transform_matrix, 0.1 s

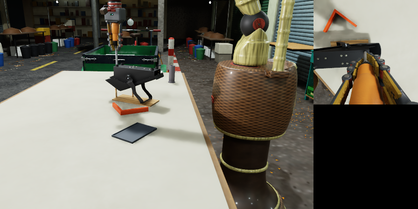R 694 17 269, 1 -2 -100, 91 -42 1, 25. Base. Camera 455 1289 400, 3 -95 -31, -100 -3 1
matrix: 0.419 0.908 0.006 0.694 0.908 -0.419 -0.021 0.017 -0.017 0.014 -1.000 0.269; gripper: 0.025
base: 0.000 0.000 0.000

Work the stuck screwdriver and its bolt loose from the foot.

matrix: 0.420 0.907 -0.022 0.694 0.907 -0.420 -0.019 0.017 -0.027 -0.012 -1.000 0.273; gripper: 0.007
